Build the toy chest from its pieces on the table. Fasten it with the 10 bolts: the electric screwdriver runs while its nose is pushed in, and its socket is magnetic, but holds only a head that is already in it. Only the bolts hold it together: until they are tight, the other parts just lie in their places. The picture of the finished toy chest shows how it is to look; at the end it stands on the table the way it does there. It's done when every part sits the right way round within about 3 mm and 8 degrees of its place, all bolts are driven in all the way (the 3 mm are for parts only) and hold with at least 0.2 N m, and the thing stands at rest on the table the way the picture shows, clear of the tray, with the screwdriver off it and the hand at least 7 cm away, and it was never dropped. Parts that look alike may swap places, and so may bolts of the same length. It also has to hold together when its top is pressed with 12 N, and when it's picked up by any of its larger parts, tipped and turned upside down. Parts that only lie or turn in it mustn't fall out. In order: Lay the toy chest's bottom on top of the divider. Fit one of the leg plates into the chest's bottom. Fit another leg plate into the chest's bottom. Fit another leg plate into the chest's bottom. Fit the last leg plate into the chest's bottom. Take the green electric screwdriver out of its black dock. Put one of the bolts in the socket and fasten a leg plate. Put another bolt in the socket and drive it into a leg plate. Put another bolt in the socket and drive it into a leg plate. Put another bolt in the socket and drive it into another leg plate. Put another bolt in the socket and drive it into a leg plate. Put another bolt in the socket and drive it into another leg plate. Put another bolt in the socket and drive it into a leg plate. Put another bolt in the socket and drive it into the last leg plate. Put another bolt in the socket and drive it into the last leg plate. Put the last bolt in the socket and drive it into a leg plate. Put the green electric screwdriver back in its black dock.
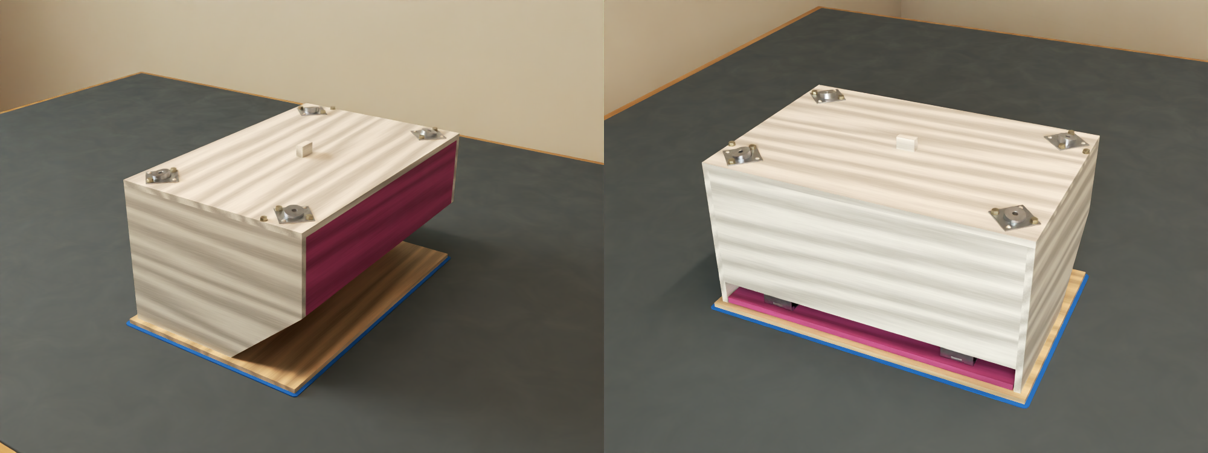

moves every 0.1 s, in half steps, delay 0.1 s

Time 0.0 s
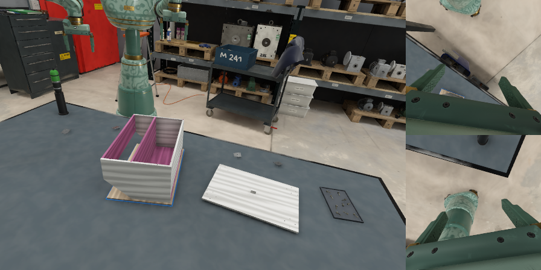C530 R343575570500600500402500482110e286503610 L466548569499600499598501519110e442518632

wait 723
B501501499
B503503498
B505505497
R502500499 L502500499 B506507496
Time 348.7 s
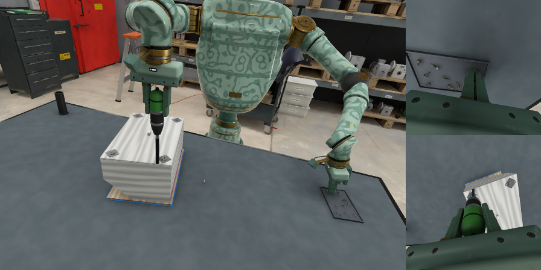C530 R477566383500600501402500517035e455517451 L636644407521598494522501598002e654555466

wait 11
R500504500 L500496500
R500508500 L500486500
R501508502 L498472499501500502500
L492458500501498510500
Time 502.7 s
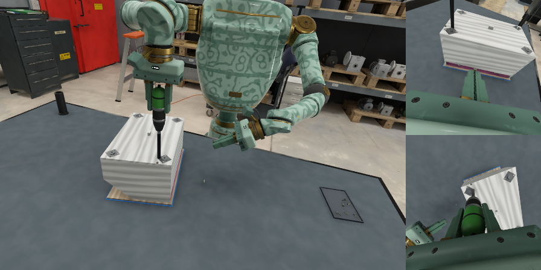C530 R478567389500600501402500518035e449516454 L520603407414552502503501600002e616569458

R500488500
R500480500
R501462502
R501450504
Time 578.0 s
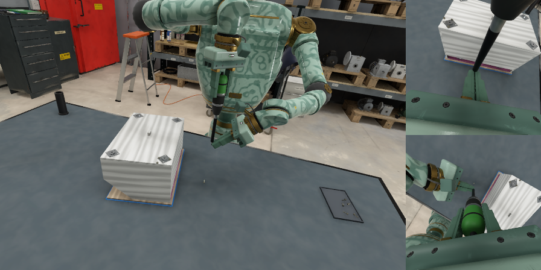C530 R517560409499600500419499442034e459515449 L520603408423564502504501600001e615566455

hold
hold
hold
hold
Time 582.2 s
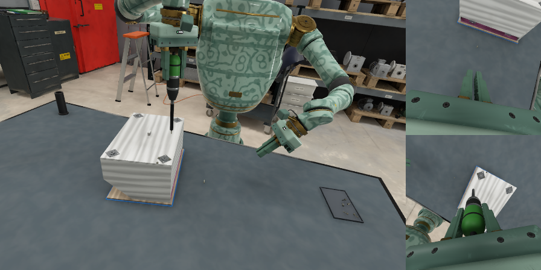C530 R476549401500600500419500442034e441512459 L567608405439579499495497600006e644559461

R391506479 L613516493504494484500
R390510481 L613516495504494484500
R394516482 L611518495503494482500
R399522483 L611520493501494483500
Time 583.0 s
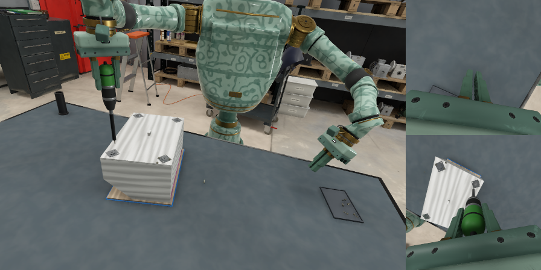C530 R442559394500600500419500442034e435519464 L611616402458591497485497599006e660552470

R502512501 L608532492501492483500
R502504501 L606538492501492483500
R502502501499500498500 L603544494501492483500
L598548493499494484500
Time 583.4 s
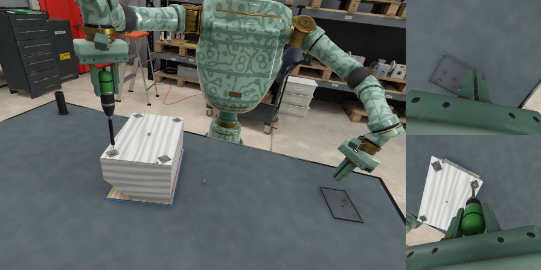C530 R442561394500600500418500442034e434521464 L636626400471596496479498598006e661552471

L584554493499494484500
L564558497500494485500
R500498500 L539552498498494488500
L518538499498496492500
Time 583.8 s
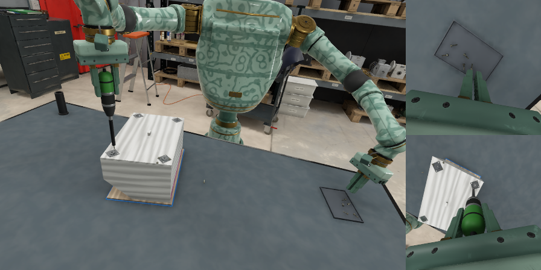C530 R442561394500600500419500442034e434521464 L648636399479598495476500597006e657555470

L506522500
L500508500499500498500
hold
hold
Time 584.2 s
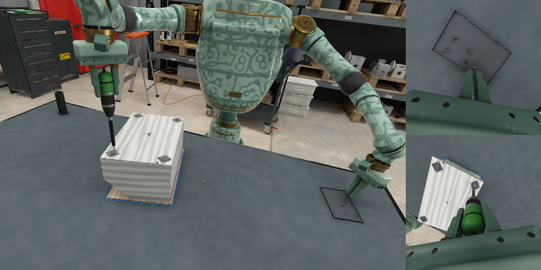C530 R442561394500600500419500442034e434521464 L649639399481598494475501597006e656557469

hold
hold
hold
hold
hold
L501500502
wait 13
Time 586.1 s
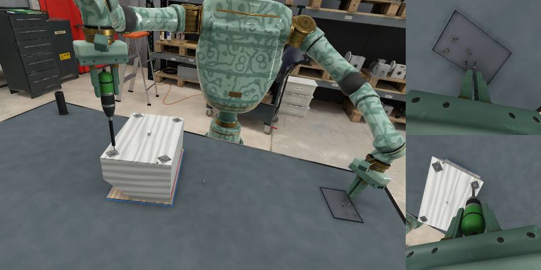C530 R442561394500600500419500442034e434521464 L649639399481598494475501597006e656557469

hold
hold
hold
hold
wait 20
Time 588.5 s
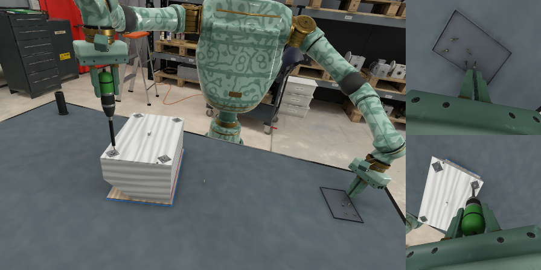C530 R442561394500600500419500442034e434521464 L649639399481598494475501597006e656557469

hold
hold
hold
hold
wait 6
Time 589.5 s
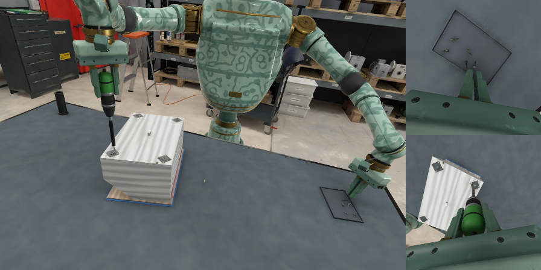C530 R442561394500600500419500442034e434521464 L649639399481598494475501597006e656557469

hold
hold
hold
hold
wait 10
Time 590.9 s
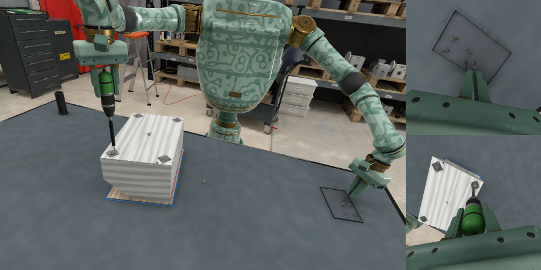C530 R442561394500600500419500442034e434521464 L649639399481598494475501597006e656557469

hold
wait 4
R501498502 L496500499
R501500502 L491502499
R501502502 L487504498
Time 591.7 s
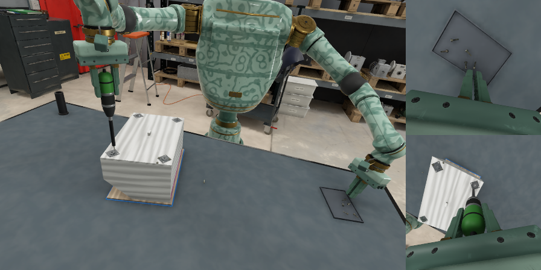C530 R442562394500600500419500442034e434521464 L648639399481598494475501597006e655557469

L484504496
R501500502 L482504497
R501500502 L482504497
R501500502 L485508498
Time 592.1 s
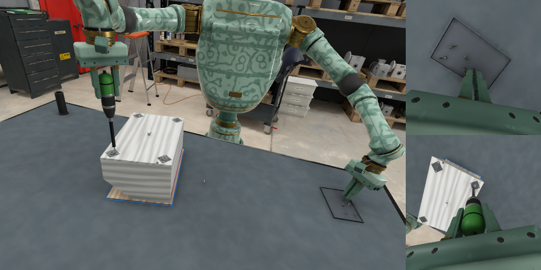C530 R443563394500600500419500442034e434522464 L644640398481598494475501597006e653558468

L487510500
R501498502 L492510500
R501498502 L496510501
L500510500
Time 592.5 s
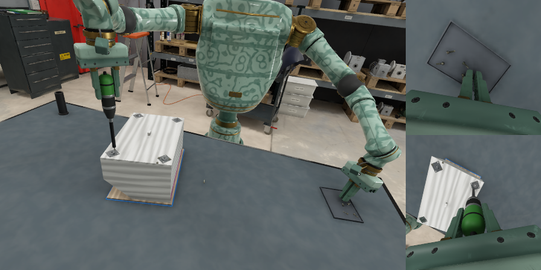C530 R443563394500600500419500442034e434522464 L642643398481598494475501597006e651559467

L502510501
hold
hold
hold
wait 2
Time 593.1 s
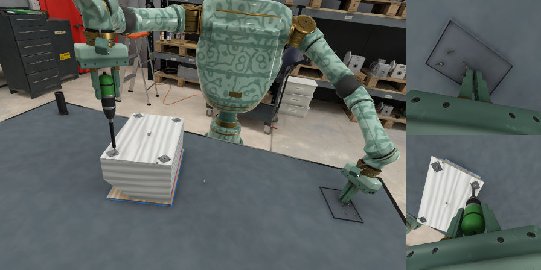C530 R443563394500600500419500442034e434522465 L643644398481598494475501597006e651559467

R500500500 L501500502500500500494
R500504500
R501508502e500514500
R501508502
R501510502
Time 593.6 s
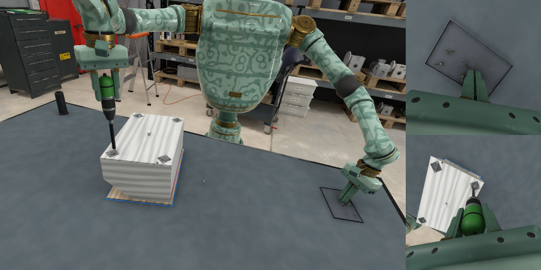C530 R442564394500600500419500442034e434524464 L643644398481598494475501597002e651560467

R500512500
R500512500
hold
hold
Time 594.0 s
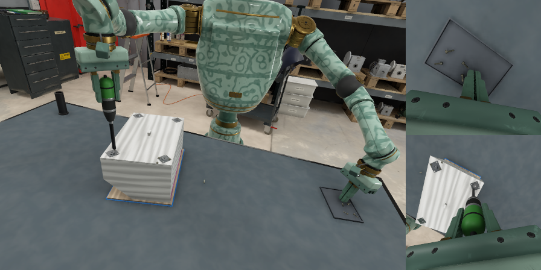C530 R443565394500600500419500442034e435524464 L643644398481598494475501597002e651560467

hold
hold
hold
hold
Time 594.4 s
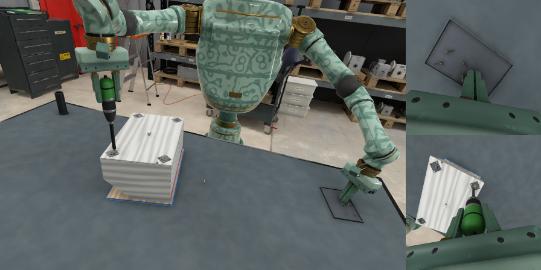C530 R443565394500600500419500442034e435524464 L643644398481598494475501597002e651560467

hold
hold
hold
hold
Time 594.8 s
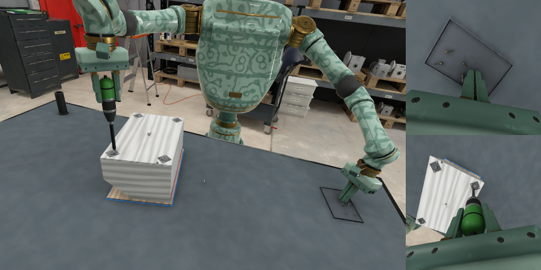C530 R443565394500600500419500442034e435524464 L643644398481598494475501597002e651560467

hold
L498494499
L498486499
L498472499496506501500
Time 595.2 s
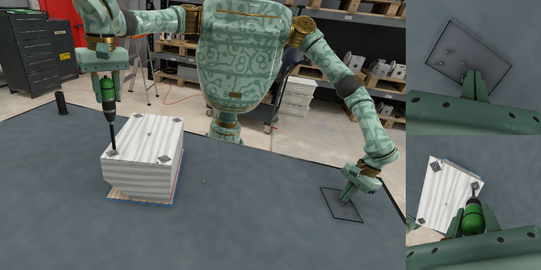C530 R443565394500600500419500442034e435524464 L642643398481598494475501597002e652559467

L496460499493514504500
L488454502489524505500
L478450503485530507500
R498508501 L468452504483532507500
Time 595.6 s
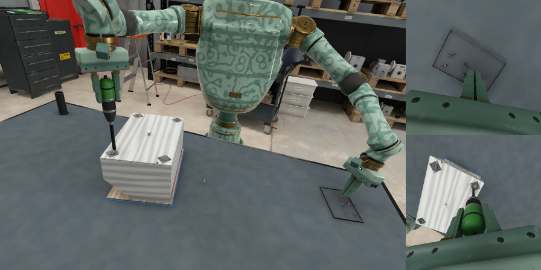C530 R443565394500600500419500442034e435524464 L640633398477597490490508599002e659556472

L459454504483534507500
L453458504483534505500
L451464504483532505500
L447470506481532506500
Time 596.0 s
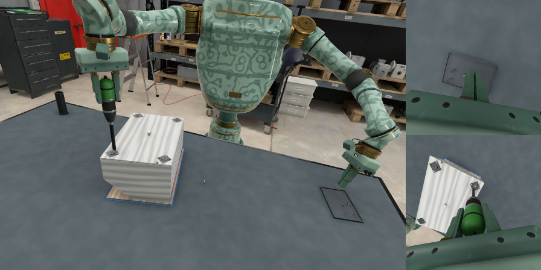C530 R443566394500600500419500442034e435524464 L632625398471594484511520597002e663554476

L445472504481532506500e509492510
R500508500 L443472505480532504500
L445474504480530502500
L445478506478530503500
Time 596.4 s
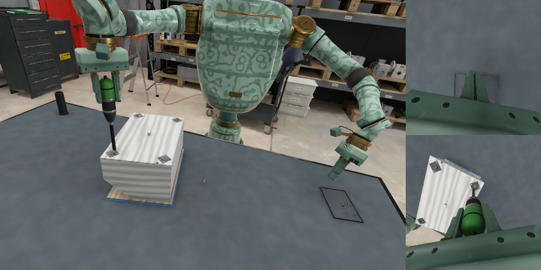C530 R443566394500600500419500442034e435524464 L620619399464591479533534588002e665553477

L444480507478530503500
L441482506478530503500
L439480504477530501500
R500508500 L441482506477530501500
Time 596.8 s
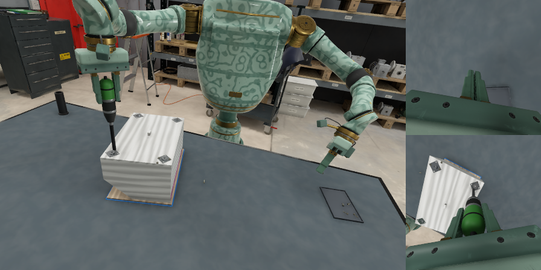C530 R443566394500600500419500442034e435524464 L608615401457586473550548572002e665555478

L441484506475528501500
L441486506475528501500
L439486506475528499500
L440486508474528497500
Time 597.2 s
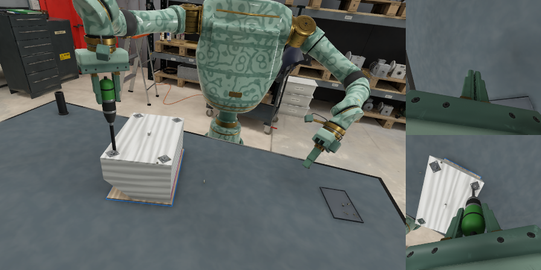C530 R443566394500600500419500442034e435524464 L595611402451581467563559550002e663558478

L442488507472526498500
L441488506472526498500
R500508500 L441488506472526498500
R498508501 L439488506474524496500
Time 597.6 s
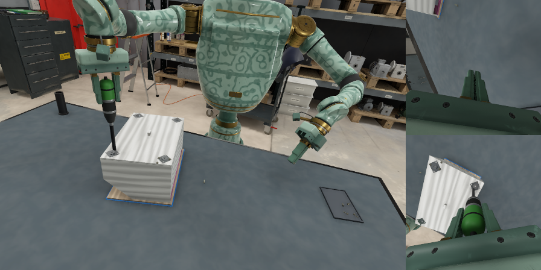C530 R443566394500600500419500442034e435525464 L582608403445574462572565524002e660561478

L439490506472524496500
L439490506472524496500
R500508500 L441490506472524496500
L441490506471522494500
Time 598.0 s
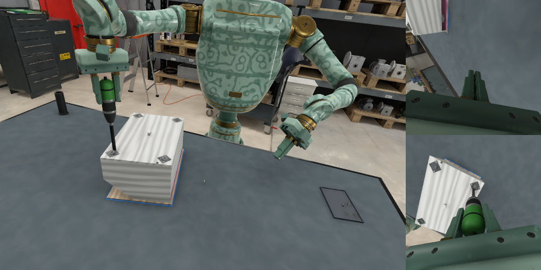C530 R443566394500600500419500442035e435525464 L569606405440568458576565497002e655565476

L439490506469522495500
L439492506469522495500
L440492508469520495500
L441492506469520493500
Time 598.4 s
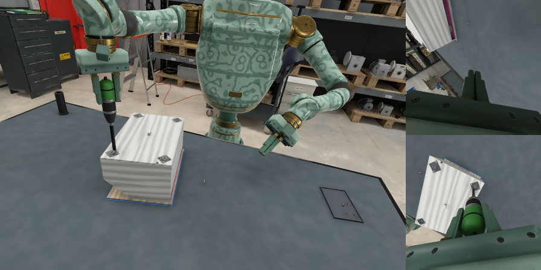C530 R443566394500600500419500442035e435525464 L556604406435560453576558470002e649570475

L441492506469518493500
L441494506469518493500
L441494506469518493500
L441494506468518491500
